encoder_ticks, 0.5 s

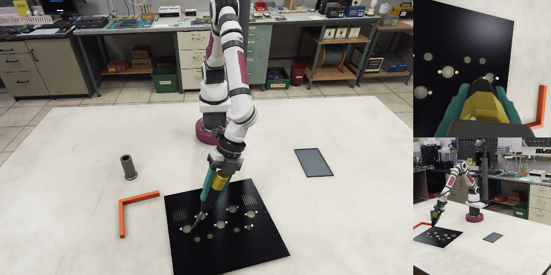R joints -8 30 105 -49 43 11, 454 -27 135, 26 -33 -91, 20 -90 39, 33. Camera 883 -28 675, -78 -1 -62, 2 100 -3
1957,2393,3245,1491,2541,2174,33

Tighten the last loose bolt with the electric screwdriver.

2084,2371,3170,1747,2576,1833,0
